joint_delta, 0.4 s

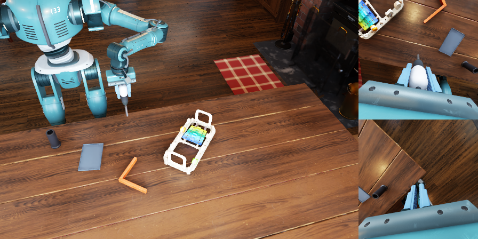R joints 34 78 -32 129 84 -98 79, 330 -331 243, 0 0 -100, -56 -83 0, 8. L joints 74 57 -67 106 84 -101 47, 446 277 271, 0 0 -100, 0 -100 0, 34. Torso joints 450. Base. Camera 1382 239 1074, -66 20 -72, 27 96 2

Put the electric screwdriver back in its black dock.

R500499500500500499501501 L500500501500501499500466 B493475500
